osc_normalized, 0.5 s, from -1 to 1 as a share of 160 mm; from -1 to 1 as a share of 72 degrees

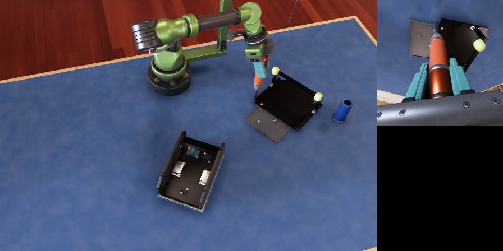R 209 275 196, 21 28 -94, -82 58 -1, 34. Camera 962 -178 1086, -55 15 -82, 26 97 0

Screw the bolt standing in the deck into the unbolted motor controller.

[0.042, 0.187, -0.081, 0.000, 0.000, 0.000, 0.99]
